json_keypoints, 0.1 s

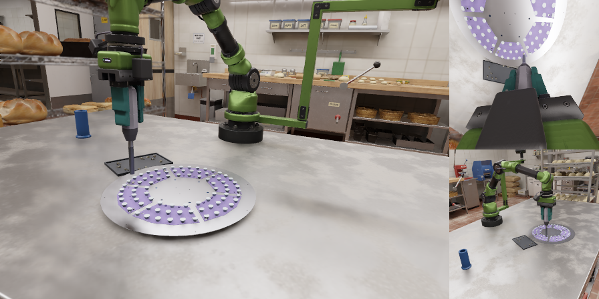R 522 -58 153, 0 -1 -100, 100 3 0, 30. Camera 933 319 263, -88 -36 -30, -39 92 5
{"arm": {"points": [521.6, -57.3, 272.9, 496.8, -58.6, 152.9, 547.1, -57.2, 153.0]}}

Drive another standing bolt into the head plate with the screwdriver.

{"arm": {"points": [520.7, -57.5, 274.1, 511.0, -58.3, 154.1, 531.2, -57.8, 154.2]}}
